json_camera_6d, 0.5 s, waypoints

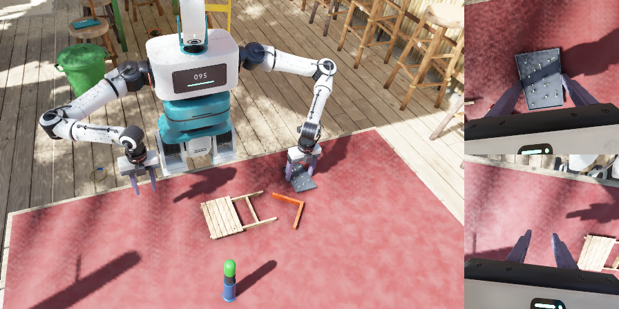R -316 125 1289, -2 69 72, 95 -22 23, 49. L 291 90 1539, -2 70 72, 95 -21 24, 96. Base. Camera 1186, 1 -69 -72
{"right": {"position": [-0.316, 0.125, 1.289], "rotation": [-0.321, -0.686, 0.654, 0.947, -0.221, 0.233], "gripper": 0.049}, "left": {"position": [0.291, 0.090, 1.539], "rotation": [-0.319, -0.683, 0.657, 0.948, -0.215, 0.236], "gripper": 0.096}, "base": [0.000, 0.000, 0.000]}

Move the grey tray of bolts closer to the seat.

{"right": {"position": [-0.316, 0.125, 1.290], "rotation": [-0.320, -0.687, 0.652, 0.947, -0.221, 0.232], "gripper": 0.049}, "left": {"position": [0.290, 0.095, 1.543], "rotation": [-0.318, -0.682, 0.659, 0.948, -0.215, 0.235], "gripper": 0.086}, "base": [0.000, 0.000, 0.000]}
